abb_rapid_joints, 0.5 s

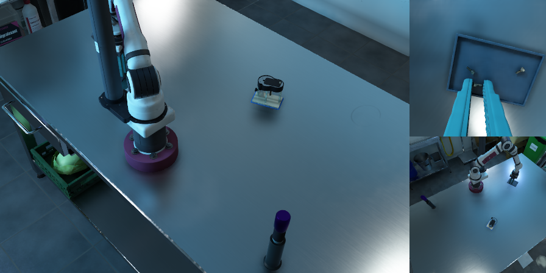R joints -65 46 102 -10 38 114, 171 374 15, 0 0 -100, 85 53 0, 14. Camera -563 -808 1102, 48 49 -73, 72 -70 1
MoveAbsJ [-65.4,45.7,101.8,-9.6,37.9,113.6], vmax, fine, tool0;
g_MoveTo 14.5;

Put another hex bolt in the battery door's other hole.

MoveAbsJ [-65.3,45.6,101.6,-9.7,38.3,113.4], vmax, fine, tool0;
g_MoveTo 9.2;
